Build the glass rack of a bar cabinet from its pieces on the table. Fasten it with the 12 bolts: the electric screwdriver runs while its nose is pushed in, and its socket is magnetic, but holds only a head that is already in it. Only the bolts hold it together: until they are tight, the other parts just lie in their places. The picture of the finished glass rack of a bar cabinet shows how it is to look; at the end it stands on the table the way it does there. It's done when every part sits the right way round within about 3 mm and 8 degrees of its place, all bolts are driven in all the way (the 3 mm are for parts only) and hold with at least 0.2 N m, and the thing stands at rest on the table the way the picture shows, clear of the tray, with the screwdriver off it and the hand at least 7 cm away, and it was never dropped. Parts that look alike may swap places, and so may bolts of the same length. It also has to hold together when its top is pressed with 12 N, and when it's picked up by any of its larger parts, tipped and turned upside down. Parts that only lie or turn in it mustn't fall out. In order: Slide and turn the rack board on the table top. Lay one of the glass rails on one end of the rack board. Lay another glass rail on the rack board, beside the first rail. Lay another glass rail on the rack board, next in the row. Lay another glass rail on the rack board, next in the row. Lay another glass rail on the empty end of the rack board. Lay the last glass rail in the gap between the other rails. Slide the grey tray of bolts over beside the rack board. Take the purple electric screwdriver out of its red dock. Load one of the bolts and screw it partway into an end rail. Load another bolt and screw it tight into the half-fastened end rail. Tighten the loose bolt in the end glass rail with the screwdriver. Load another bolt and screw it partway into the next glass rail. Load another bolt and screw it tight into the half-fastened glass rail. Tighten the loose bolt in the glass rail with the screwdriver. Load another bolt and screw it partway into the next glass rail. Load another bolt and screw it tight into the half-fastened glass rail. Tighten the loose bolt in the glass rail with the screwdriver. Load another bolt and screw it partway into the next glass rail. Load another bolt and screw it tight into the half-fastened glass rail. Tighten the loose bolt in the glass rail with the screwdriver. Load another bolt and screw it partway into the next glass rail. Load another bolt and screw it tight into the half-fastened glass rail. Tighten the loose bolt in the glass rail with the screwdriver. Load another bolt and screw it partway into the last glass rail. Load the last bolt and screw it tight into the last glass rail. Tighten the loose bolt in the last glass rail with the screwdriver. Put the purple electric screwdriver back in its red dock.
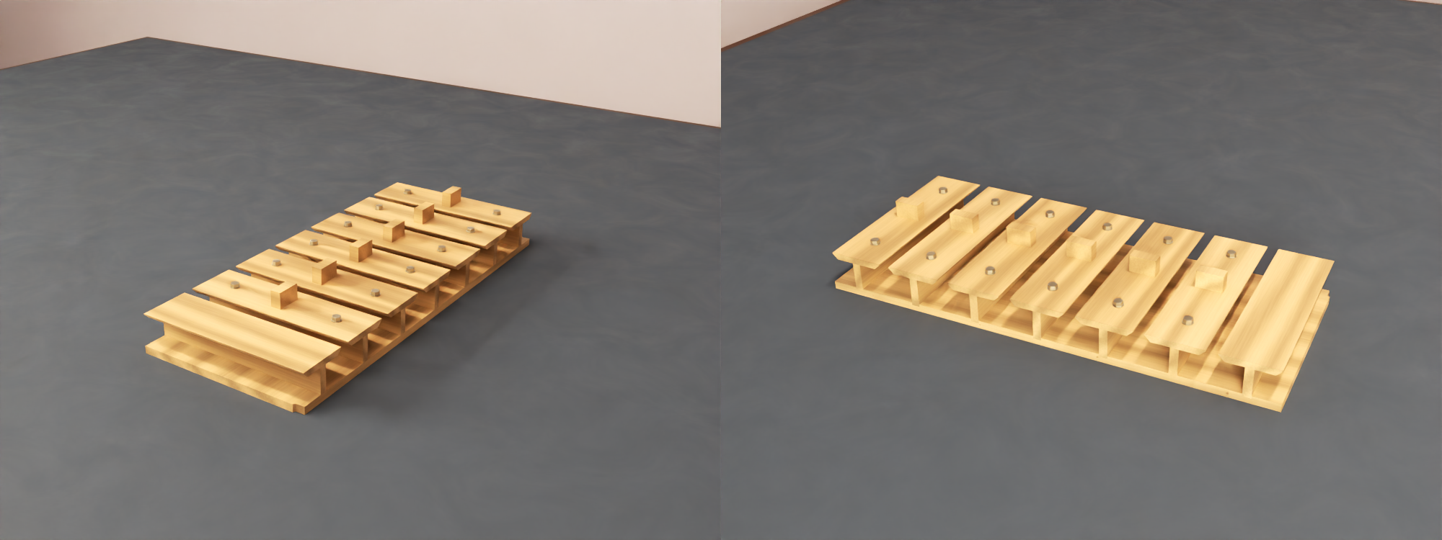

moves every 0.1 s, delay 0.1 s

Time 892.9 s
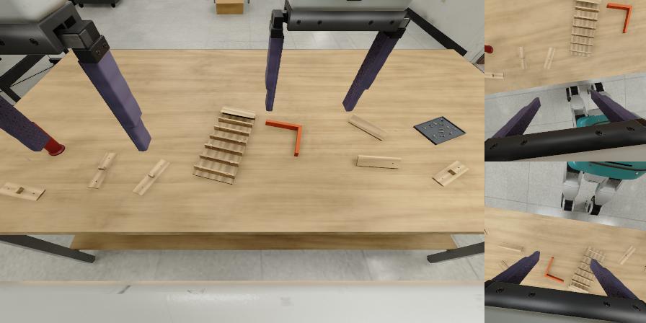C555 R529559319501600500400501501128e595506287 L448551291499600498600501501128e382514275

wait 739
L501501499499500499500
L504502496498500498500
L508503492496499497500
L512505488493498495500e498502499
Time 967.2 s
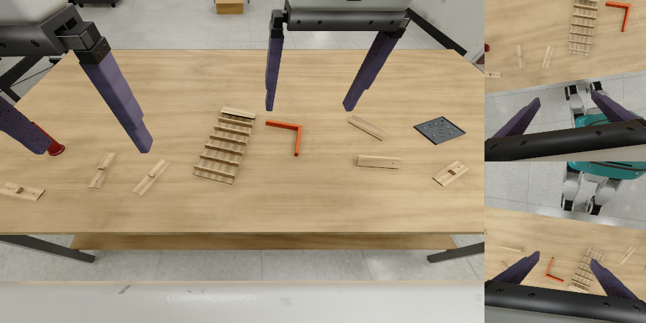C555 R529559319501600500400501501128e595506287 L450552290501600496600499501128e382515275

L515506484490498492500
L518506480488497490500e496505497
L523504476485495489500
L527501473482494487500e496507497
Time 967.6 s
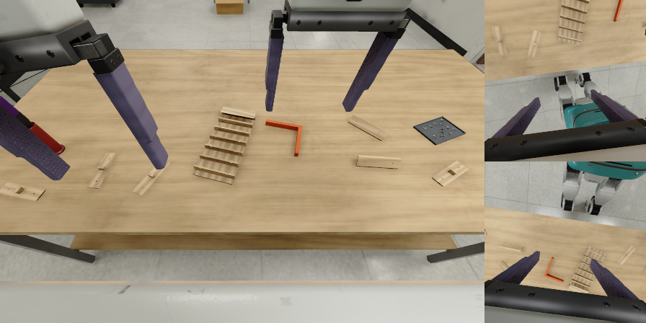C555 R529559319501600500400501501128e595506288 L457555282513597480599488507128e381517275

L530496471480492486500
L533490471477490485500e494508495
L535484471474488484500
L537476475471485483500e492510493
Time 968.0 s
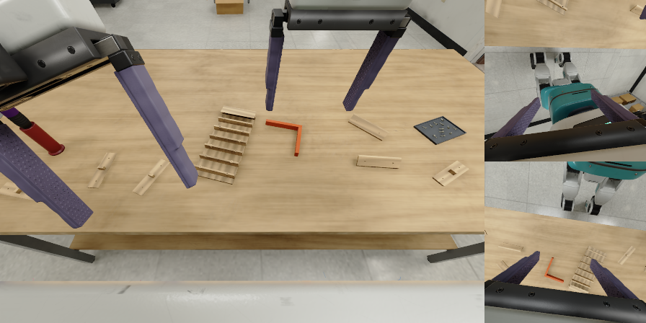C555 R529559319501600500400501501128e595506287 L471552270537581455593473526128e379519274

L538468481468482483500
L537461491464479484500e492511492
L536456504461477485500
L533454519458475486500e492512490
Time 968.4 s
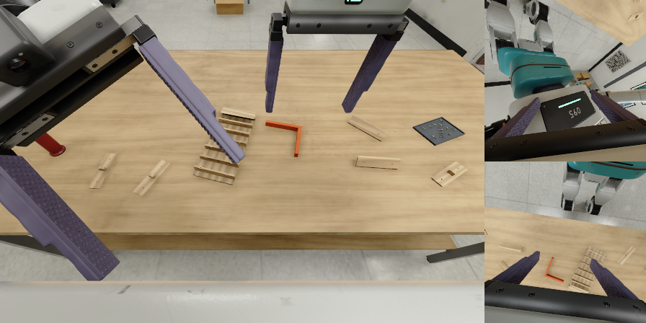C555 R529560320501600500400501501128e595506288 L489536264571535439569479569128e375527270

L528457536455473488500
L521462554452471490500e492512488
L513474569450470492500e491510487
L503492583447469494500e491511487
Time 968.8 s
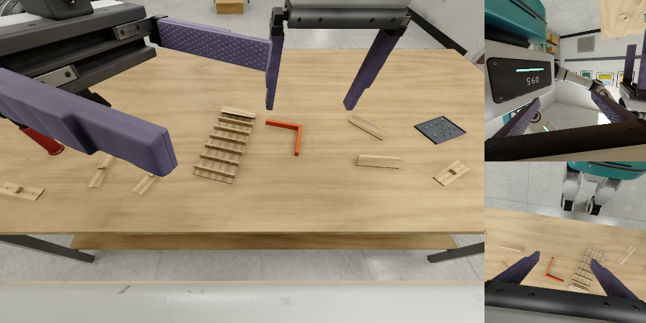C555 R529558319501600500400501501128e595506287 L499518285594487468534531589128e372530266

L494512591445469495500
L486531593447468498500e494509489
L481543588452469501500
L480546576460472504500e499500498
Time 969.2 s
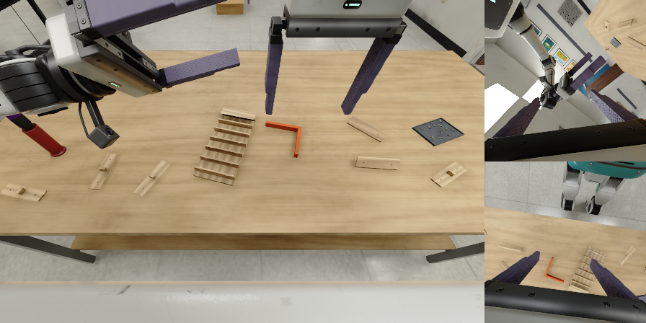C555 R529561319501600500400501501128e595507288 L494530324595483527502588548128e370536262

Re499504499 L480543564469474508500
L481536553475477511500
L482532543478480513500e506489510
L482528532480483514500
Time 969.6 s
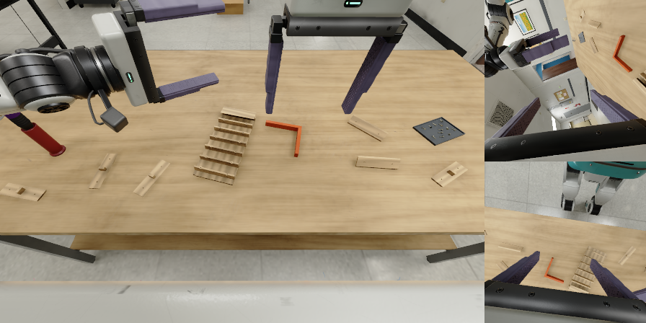C555 R529560319501600500400501501128e595507288 L487544346582509557482598510128e371533263

L481532519480485515500e507490511
L478530512480486515500
L478531503479489515500e508489510
L479529494480491516500
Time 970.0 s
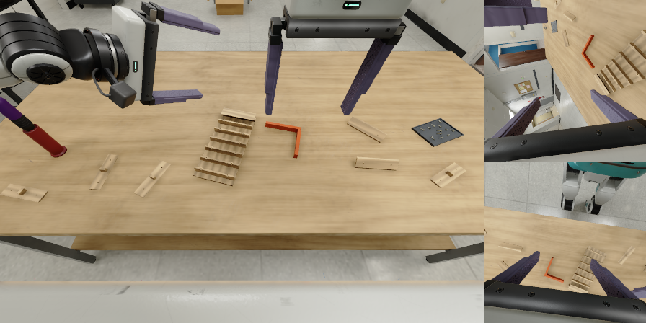C555 R529561320501600500400501501128e595507288 L479559354563544564462589475128e374528268

L479525486480493516500
L479521479481494516500
L479518474481495515500
L479514472482497515500
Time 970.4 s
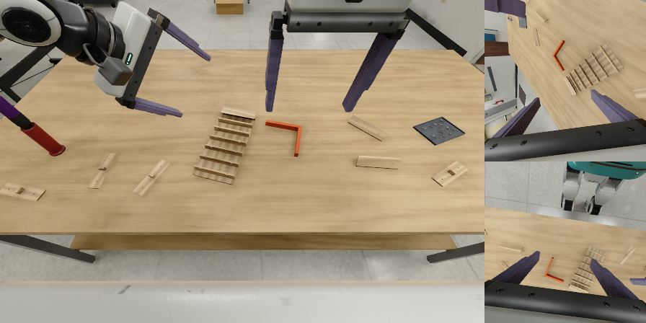C555 R529559320501600500400501501128e595507288 L470568347542574552448567447128e377522272

L480510469482498514500
L481506468483499513500
L481502468485500513500
L482499469486501512500
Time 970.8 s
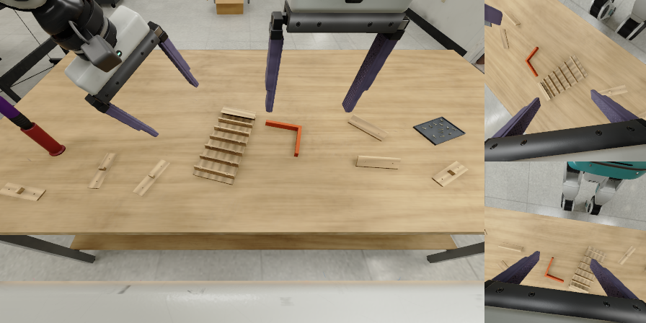C555 R529560319501600500400501501128e595507288 L461572333524592531438540432128e380516274

L484497471487501511500
L485496474489501510500
L487494477490501509500
L488494479491502507500
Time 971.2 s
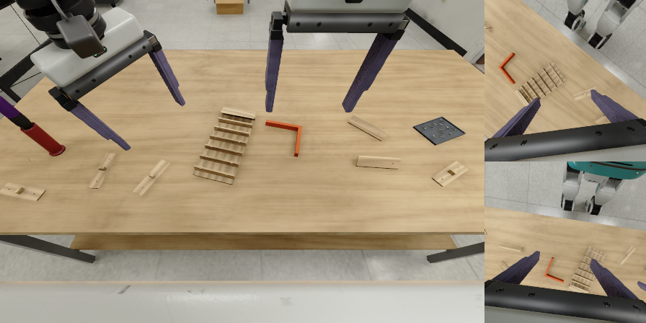C555 R529560319501600500400501501128e595507288 L453570320508599512432514428128e383512275

L490494483493502506500
L492495487494501505500
L495496490496501504500
L497498494497501502500
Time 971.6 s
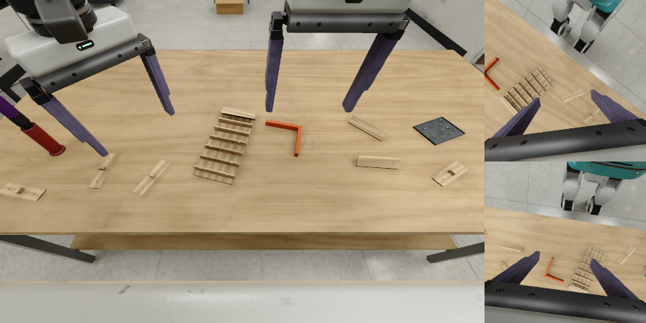C555 R529560319501600500400501501128e595507288 L450568314501600504430503428128e384510275

hold
L499500500
hold
hold
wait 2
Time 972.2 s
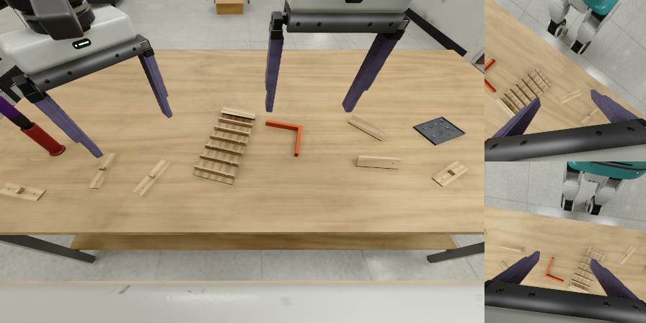C555 R529560319501600500400501501128e595507288 L449568313500600502430501429128e384510276

R500502500 L500503500
R500508500e500507499 L500508500e501509500
R500516500e500515499 L500515500e501516500
R500521500e499522499 L500521500e501522500
R500525500e500526500 L500525500e501526500
